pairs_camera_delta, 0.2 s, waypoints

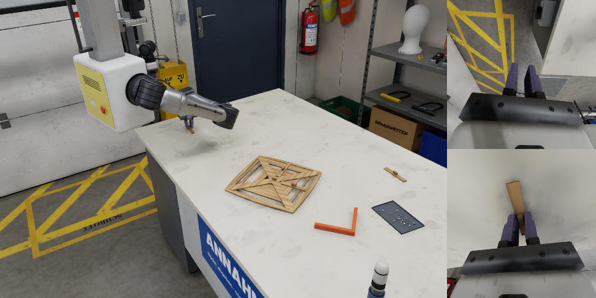R -183 -126 1964, 6 86 51, -93 23 -29, 15. L -397 -391 2069, 6 86 51, 38 45 -81, 16. Base. Camera 896, -6 -86 -51

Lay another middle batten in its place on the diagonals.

R: position x=+0 y=+3 z=+2 rotation rx=+0.0 ry=+0.0 rz=+0.0 | L: position x=+0 y=+0 z=+0 | base forward=+0 left=+0 turn_left=+0.0
